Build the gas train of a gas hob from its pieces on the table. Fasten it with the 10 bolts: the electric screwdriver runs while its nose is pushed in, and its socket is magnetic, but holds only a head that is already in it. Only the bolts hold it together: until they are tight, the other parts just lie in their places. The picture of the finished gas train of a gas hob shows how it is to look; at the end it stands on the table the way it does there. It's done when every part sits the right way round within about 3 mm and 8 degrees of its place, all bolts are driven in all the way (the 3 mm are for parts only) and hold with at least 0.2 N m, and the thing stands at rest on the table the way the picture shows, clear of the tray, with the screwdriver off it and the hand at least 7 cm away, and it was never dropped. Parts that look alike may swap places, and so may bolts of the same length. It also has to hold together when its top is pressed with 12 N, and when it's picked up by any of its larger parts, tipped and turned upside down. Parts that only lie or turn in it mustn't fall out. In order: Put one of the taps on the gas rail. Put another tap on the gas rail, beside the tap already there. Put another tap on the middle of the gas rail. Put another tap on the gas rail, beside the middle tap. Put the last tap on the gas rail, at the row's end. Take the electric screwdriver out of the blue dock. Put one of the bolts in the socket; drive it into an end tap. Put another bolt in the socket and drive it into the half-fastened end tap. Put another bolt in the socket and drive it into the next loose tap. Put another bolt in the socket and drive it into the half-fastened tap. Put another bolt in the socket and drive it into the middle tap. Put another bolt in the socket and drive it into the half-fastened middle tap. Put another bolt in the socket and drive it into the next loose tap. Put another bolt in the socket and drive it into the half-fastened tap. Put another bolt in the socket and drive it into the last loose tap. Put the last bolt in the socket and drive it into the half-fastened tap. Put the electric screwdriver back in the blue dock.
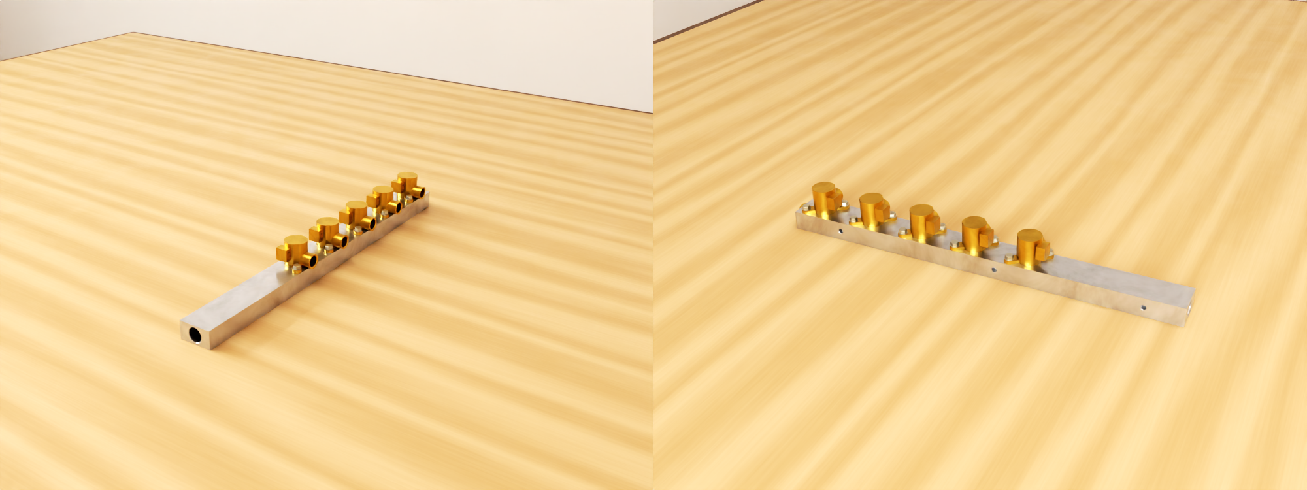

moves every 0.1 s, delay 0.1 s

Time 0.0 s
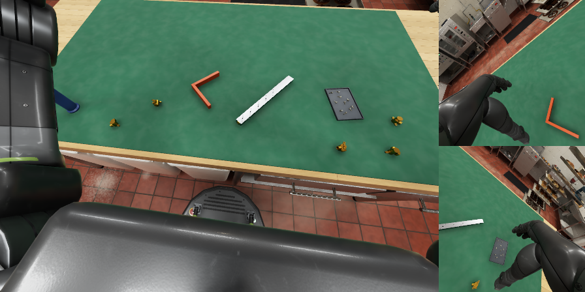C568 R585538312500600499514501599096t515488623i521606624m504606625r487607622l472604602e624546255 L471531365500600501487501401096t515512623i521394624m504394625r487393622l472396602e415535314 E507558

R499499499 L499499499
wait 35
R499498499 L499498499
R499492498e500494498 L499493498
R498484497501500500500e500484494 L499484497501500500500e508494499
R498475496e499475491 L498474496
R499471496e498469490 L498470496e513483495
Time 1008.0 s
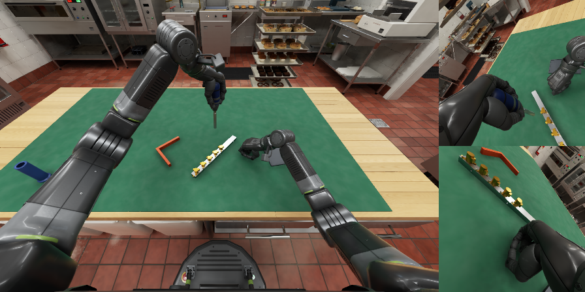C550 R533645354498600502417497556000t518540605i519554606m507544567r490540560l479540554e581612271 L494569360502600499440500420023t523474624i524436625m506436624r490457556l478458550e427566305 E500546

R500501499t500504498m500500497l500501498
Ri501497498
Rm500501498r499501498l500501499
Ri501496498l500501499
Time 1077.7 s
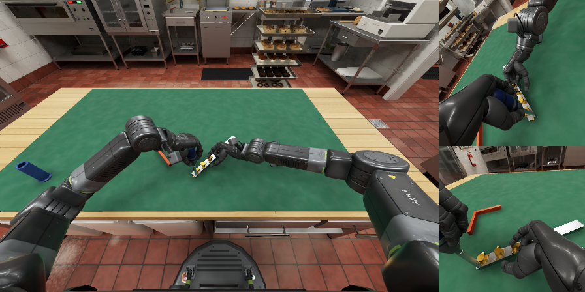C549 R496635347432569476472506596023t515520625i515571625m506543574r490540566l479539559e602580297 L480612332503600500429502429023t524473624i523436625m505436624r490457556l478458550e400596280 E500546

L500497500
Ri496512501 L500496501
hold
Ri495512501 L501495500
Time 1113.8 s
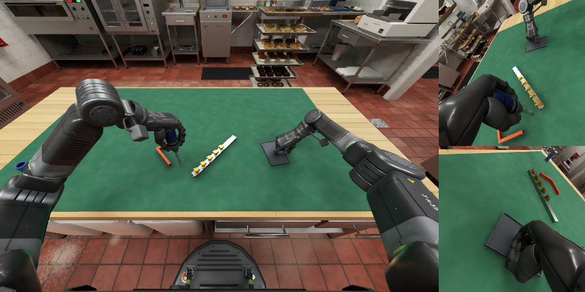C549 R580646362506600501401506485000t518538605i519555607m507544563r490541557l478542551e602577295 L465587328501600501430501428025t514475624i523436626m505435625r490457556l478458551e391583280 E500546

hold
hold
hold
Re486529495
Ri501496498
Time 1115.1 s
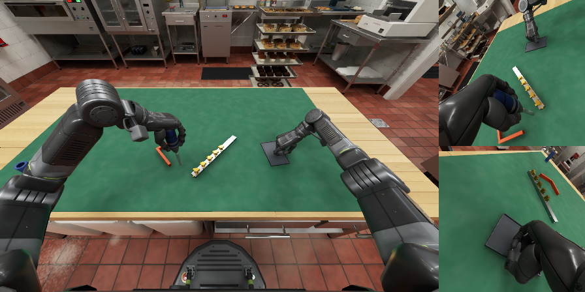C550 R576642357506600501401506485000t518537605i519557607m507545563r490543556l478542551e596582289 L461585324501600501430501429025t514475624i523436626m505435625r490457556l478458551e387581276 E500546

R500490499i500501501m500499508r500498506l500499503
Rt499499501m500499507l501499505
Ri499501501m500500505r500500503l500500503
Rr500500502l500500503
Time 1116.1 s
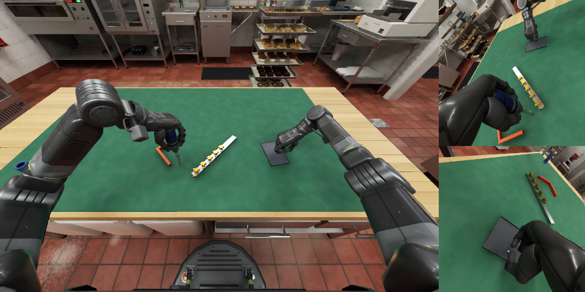C550 R576639357506600501401506485001t517535606i518559608m507544574r490540566l478539559e597581288 L461585324501600501430501429025t514475624i523436626m505435625r490457556l478458551e387581276 E500546

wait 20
R500498499500501500500
R500498499500505500500
R500499499501510500500
R500499498501517500500
R501498498501523501500
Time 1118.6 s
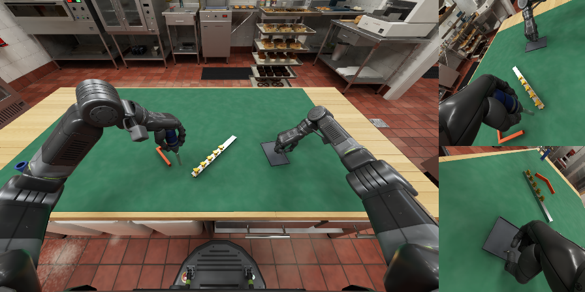C550 R576639357506600501400506494001t517535606i518559608m507544574r490540566l478539559e601583285 L461585324501600501430501429025t514475624i523436626m505435625r490457556l478458551e387581276 E500546

R501499497501530501500
R501499497502533501500e526507470
R501499497502535500500
R501498497502536501500
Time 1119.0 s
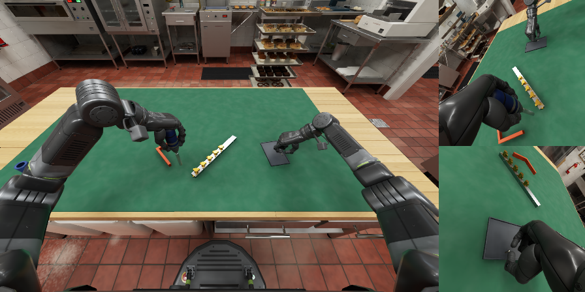C550 R576639356506600500405505529001t517535606i518559608m507544574r490540566l478539559e608586277 L461585324501600501430501429025t514475624i523436626m505435625r490457556l478458551e387581276 E500546

R500498497502535501500
R500498497502535501500
R500498498502535501500
R501499498501536501500
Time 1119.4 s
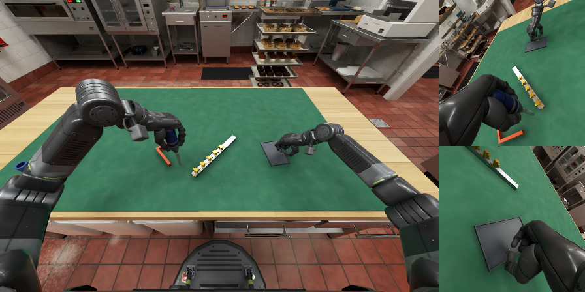C550 R577639355505600500434503575001t517535606i518559608m507544574r490540566l478539559e616586264 L461585324501600501430501429025t514475624i523436626m505435625r490457556l478458551e387581277 E500546

R501498498501535501500
R500498497501536501500
R501498497502535500500
R501499497502536500500
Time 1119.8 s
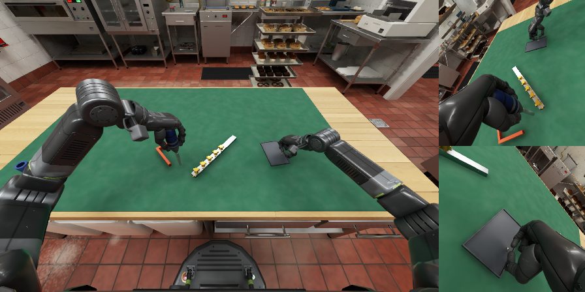C550 R577638355503600499472502596001t517535606i518559608m507544574r490540566l478539559e617588261 L461585324501600501430501429025t514475624i523436626m505435625r490457556l478458551e387581277 E500546

R501498498502535500500
R500498498501536500500
R500499497501535500500
R500499497501536500500
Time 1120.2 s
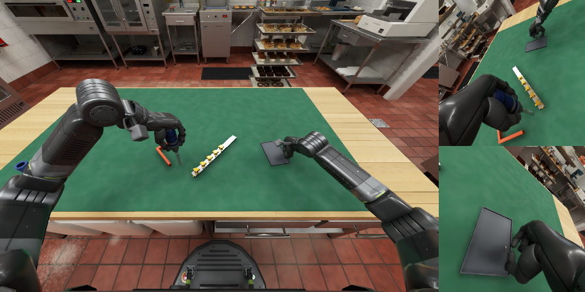C550 R578638354503600500520499598001t517535606i518559608m507544574r490540566l478539559e613594262 L461585324501600501430501429025t514475624i523436626m505435625r490457556l478458551e387581277 E500546

R500499497501536500500
R500499497501535500500
R501499497501531500500e478509516
R501498497500526500500
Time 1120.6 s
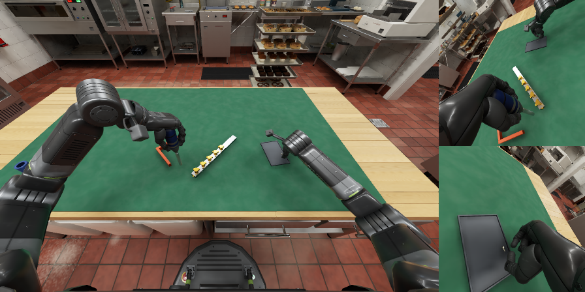C550 R578638353502600502568497573001t517535606i518559608m507544574r490540566l478539559e601601268 L461585324501600501430501429025t514475624i523436626m505435625r490457556l478458551e387581277 E500546

R501498498500518500500
R500498498500512500500
hold
R500499499500502500500
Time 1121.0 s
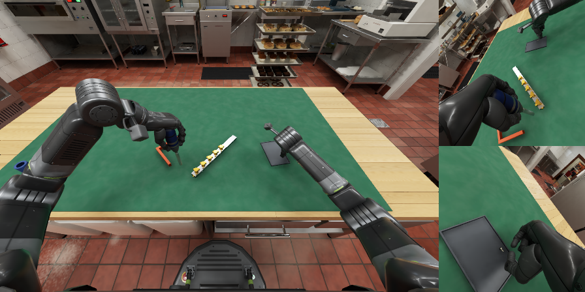C550 R578637353502600502583497556001t517535606i518559608m507544574r490540566l478539559e598602271 L461585324501600501430501429025t514475624i523436626m505435625r490457556l478458551e387581277 E500546

hold
hold
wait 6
Li498519493
hold
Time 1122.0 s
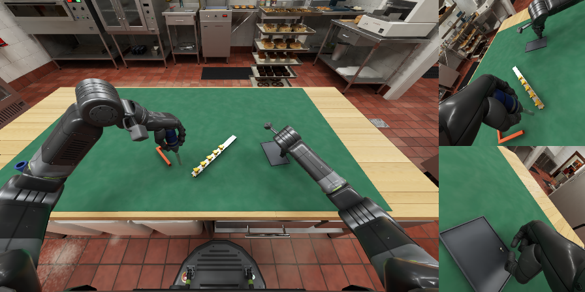C550 R578638353502600501584497555001t517535606i518559608m507544574r490540566l478539559e597602271 L461585324501600501430501429025t514475624i523436626m505435625r490457556l478458551e387581277 E500546

hold
hold
Lt503467488
R500499499
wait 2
Li497518493
Lt504468488
hold
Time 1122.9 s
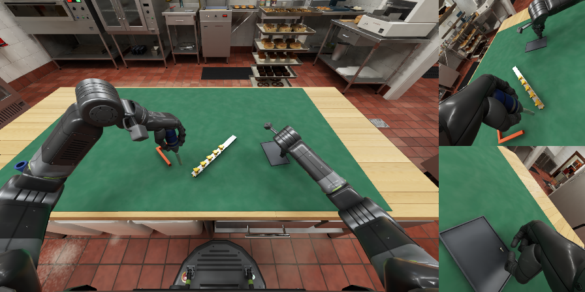C550 R578638353502600501584497555001t517535606i518559608m507544574r490540566l478539559e597603271 L461585324501600501430501429025t514476624i524436626m506435625r490457556l478458551e387581277 E500546

Lt504467488
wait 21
Ri500499500
R500501499t501504501i501495500 Lt505467488
R500505498
R499509498i500495500
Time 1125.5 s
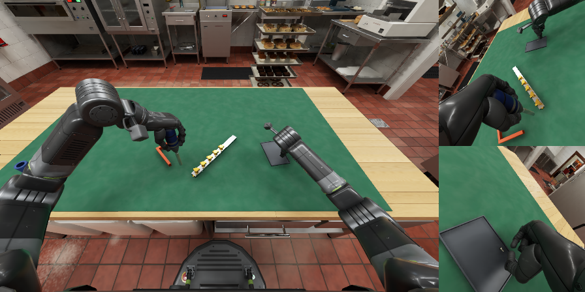C550 R578639353502600501584497555000t518538607i519555608m507544574r490540566l478539559e597603271 L461585324501600501430501429025t514476624i523436626m505436625r490457556l478458551e387581277 E500546

R499511498t500502500i501495500 Li497519493
R499510500t499503500i500496500
R499506501t499504499
R498502503t500502498i500497498l501500500 Li498519493
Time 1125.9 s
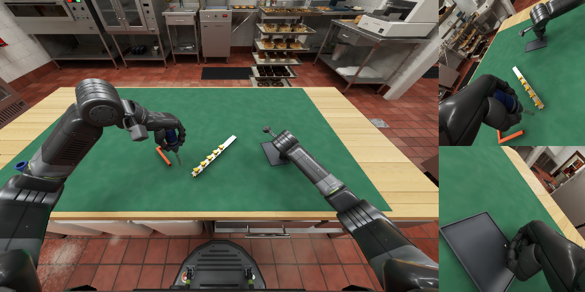C550 R578643353502600501584497555000t517540607i519552609m507544574r490540566l478539559e596604270 L461585324501600501430501429025t514476624i523436626m505436625r490457556l478458551e387581277 E500546

R497500505t501508494i502491494m500500497r500500498l501500498 Lt504466488
R497499506t502514490i503486489r500500497
R496499507t503518488i504483487m500500497r500500497l501500497
R496499507m500500497r500500497l501500497 Lt504467488
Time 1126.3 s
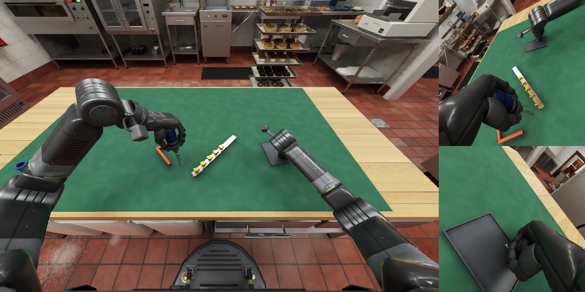C550 R577643355502600501584497555000t517541606i520550607m507544572r490540564l479539558e595604271 L461585324501600501430501429025t514476624i524436626m506436625r490457556l478458551e387581277 E500546

R497500506l500500498
R497499505t503515490i503487490 Li497518493
R498498503t502510495i502493495m499500502r500500501l500500501
R499494501t500498500i499505500m499499504r500501503l500500502
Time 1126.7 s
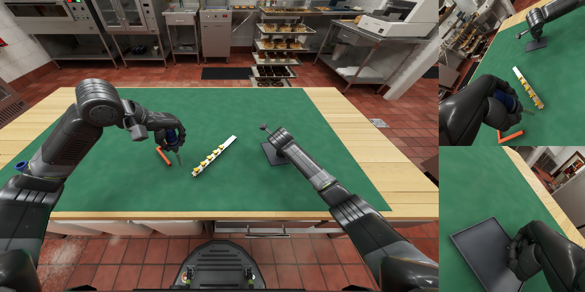C549 R579645362502600501583497555000t517541606i519550607m507544570r490540562l479539555e596606278 L465587328501600501430501428025t514476624i524436626m506436625r490457556l478458551e391583280 E500546

R500488500t500494501i499509501r500501504
R500484500m500500502r500500502l500500502
R500485500m500500501r500500502l500500502
R501490499t500498500
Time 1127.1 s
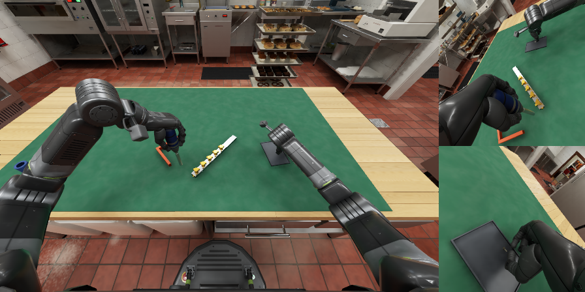C550 R575638358502600501584497555000t517536607i518559608m506543573r490540565l479539558e592603275 L461585324501600501430501429025t514476624i524436626m506436625r490457556l478458551e387581277 E500546

Rm500500501
Rl500500501
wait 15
Li497519493
hold
